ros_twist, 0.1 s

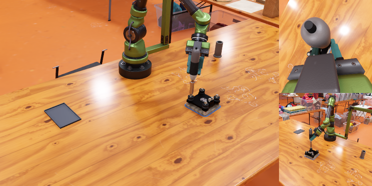R 385 25 169, 40 -51 -77, -79 -62 0, 33. Camera 1199 -852 815, -68 50 -54, 59 81 1

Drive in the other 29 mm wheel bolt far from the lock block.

twist: {linear: {x: 0.001, y: 0.000, z: -0.014}, angular: {x: 0.00, y: 0.00, z: 0.00}}
gripper: {position: 0.000}
